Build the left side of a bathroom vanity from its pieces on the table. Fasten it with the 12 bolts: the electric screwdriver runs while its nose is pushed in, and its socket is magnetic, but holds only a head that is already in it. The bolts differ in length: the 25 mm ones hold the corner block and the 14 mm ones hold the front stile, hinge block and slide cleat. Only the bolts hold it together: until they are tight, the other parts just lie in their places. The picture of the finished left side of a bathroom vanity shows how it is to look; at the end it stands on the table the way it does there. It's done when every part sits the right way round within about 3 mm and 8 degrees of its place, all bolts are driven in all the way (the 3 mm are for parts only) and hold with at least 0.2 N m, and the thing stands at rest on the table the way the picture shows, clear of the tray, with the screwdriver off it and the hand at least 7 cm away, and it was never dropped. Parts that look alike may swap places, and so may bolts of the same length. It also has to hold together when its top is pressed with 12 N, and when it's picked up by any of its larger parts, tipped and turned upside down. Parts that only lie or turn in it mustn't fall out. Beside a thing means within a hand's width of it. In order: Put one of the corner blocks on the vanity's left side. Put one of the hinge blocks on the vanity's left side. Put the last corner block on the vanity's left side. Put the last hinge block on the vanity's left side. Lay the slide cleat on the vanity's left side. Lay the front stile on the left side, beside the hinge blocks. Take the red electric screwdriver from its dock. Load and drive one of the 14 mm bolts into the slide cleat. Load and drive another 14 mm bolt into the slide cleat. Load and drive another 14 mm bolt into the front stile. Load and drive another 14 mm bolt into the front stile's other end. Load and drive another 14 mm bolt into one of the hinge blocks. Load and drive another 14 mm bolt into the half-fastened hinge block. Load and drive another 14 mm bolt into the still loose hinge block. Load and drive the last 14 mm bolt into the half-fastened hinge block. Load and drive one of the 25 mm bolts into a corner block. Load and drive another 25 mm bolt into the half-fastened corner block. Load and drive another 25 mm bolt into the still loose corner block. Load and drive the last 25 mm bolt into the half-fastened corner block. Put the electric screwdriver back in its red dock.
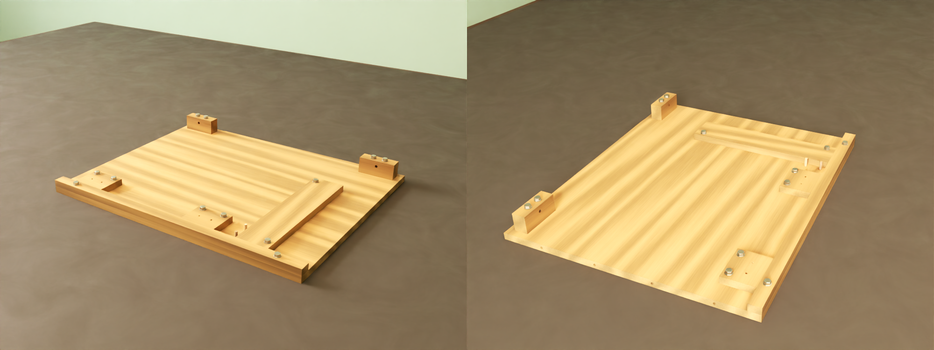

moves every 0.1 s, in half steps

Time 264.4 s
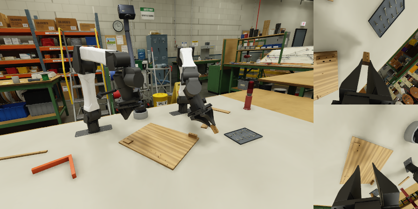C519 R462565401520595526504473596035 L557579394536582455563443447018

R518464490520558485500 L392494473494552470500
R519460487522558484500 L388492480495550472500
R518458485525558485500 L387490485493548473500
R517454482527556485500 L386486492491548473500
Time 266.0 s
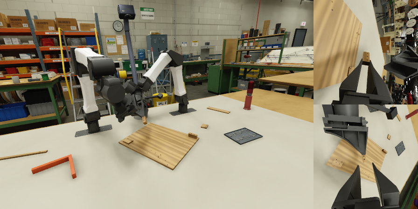C519 R475559397548577542584446505035 L479569405502548413459420455018

R508546525515498525500 L492500507
R504526513507498515500
hold
hold
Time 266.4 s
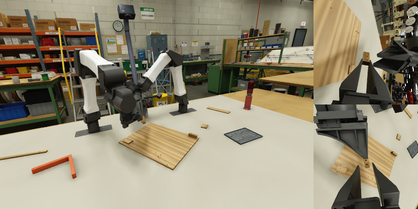C519 R476565401539579547589455502035 L478568405501548412458420456018

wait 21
R503506503500500500500
R508510506
R513516508499500498500
R516522511
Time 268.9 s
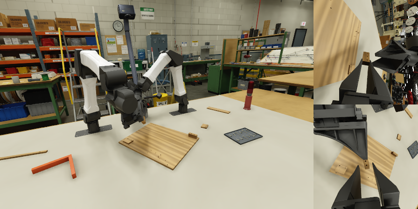C519 R478566401539579546589455503035 L478568405501548412458420456018

R515522512499500498500
R510518511499500498500
R507510508
R504504505499500498465
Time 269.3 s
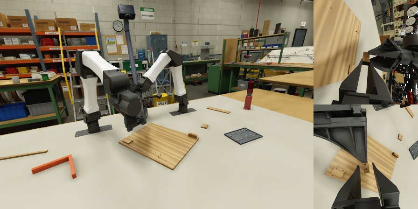C519 R480570403540580546589454503035 L478568405501548412458420456018

hold
hold
hold
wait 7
L500500500499500498515
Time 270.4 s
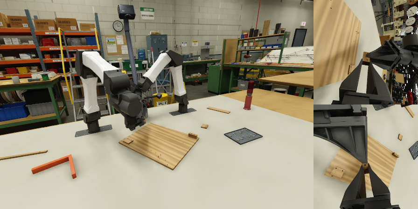C519 R480570403540580546589454503013 L478568405501548412458420456018

hold
hold
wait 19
L499498504
L501490515
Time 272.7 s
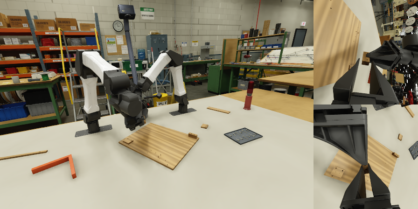C519 R480570403540580546589454503013 L478568406501548412458421456033

L504482524499498503500
L510476530501494508500
L524480528503486516519
L544490513508476523500
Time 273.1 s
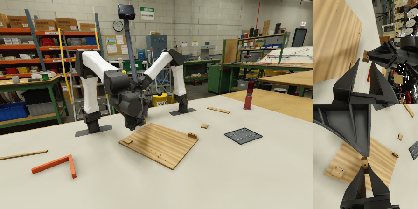C519 R480570403540580546589454503013 L480566410502549413463420454035

L560498497510466530500
L571504485513460538500
L578508480512454542500
L579510484511452545500
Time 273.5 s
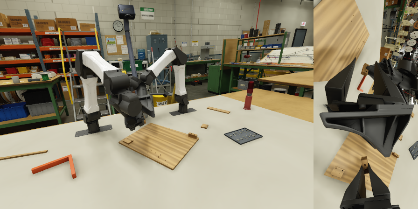C519 R480570403540580546589454503013 L493567409511557419494419442052

L577512489510452543500
L576512494510450543500
L571512497508450542500
L568510501506448542500
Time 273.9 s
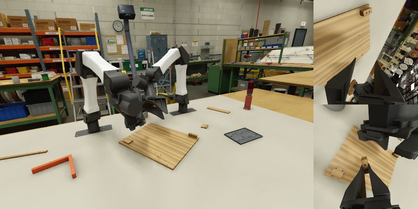C519 R480570403540580546589454503013 L507570407520566428535426442052

L565508506505448540500
L560504509504448539500
L555504513504446539500
L552502516504446539500
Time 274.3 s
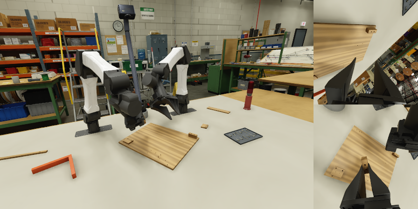C519 R480570403540580546589454503013 L519572409525574438569441458052

L551500519502446537500
L549498521501446535500
L545496521501444535500
L541496522501444534500
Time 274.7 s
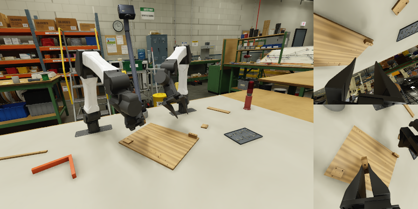C519 R480570403540580546589454503013 L528573412527581447589458483052

L537500523501444534500
L536506526500444532500
L534510525500442532500
L529516524499442530500
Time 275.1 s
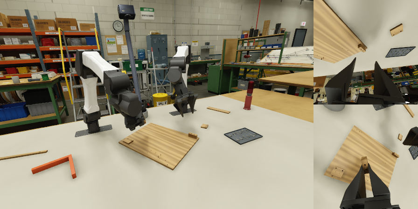C519 R480570403540580546589454503013 L536574417527587459595481523052

L527522523501442529500
L526526521501442529500
L525524517499440528500
L523524518499440528500
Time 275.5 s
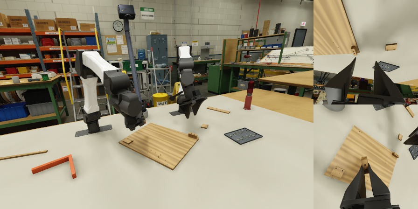C519 R480570403540580546589454503013 L541578420524592469582498558052

L522524516499440528500
L523522513498440526500
L523520511498440526500
L523518511498440526500
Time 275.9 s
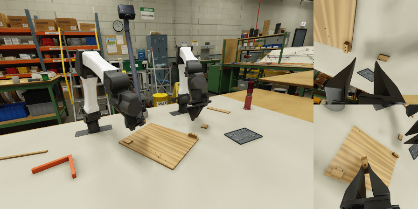C519 R480570403540580546589454503013 L545582423519595477552510585052

L523518513499438523500
L522516514499438523500
L522516514499440523500
L522516514499440523500
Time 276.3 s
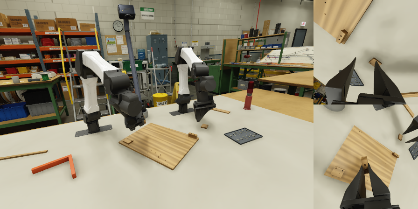C519 R480570403540580546589454503013 L550586425512598483513516598052

L521514512499438523500
L521514512499438523500
L521512512499438523500
L523512511501438521500
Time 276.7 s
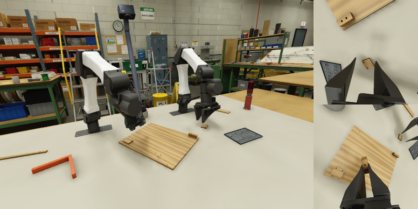C519 R480570403540580546589454503013 L553588427504599486476515596052

L523510511501438521500
L525510513501438521500
L524508515501440521500
L522508514501446521500
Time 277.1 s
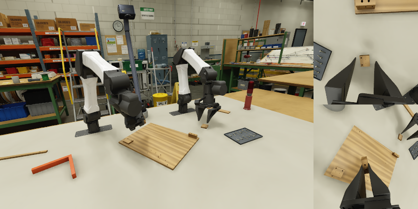C519 R480570403540580546589454503013 L559590430495599487435507575052

L516508511500454519500
L512506511500466513500
L508502506501478508500
hold
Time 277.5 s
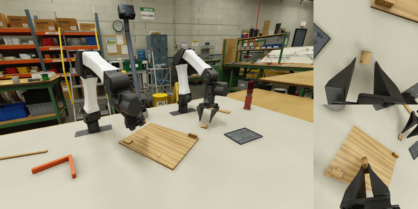C519 R480570403540580546589454503013 L561592432490598486419500559052

R503498503500498500500
R504502505498496501500
R506510513493492504500
R513524527488482508500
